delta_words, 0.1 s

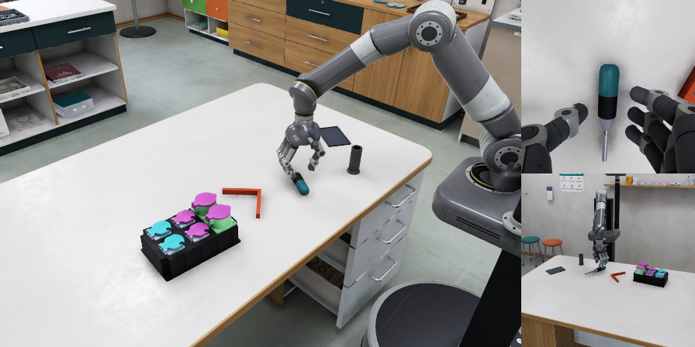R 143 831 1237, 0 100 0, -97 0 -26, 54, tips 0 -40 176, 30 37 178, 0 37 178, -30 37 178. Base. Camera 915, 1 57 82, 100 -1 0

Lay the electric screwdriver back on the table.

R right 0 tipaway 0t500500500i500500500m500500500r500500500
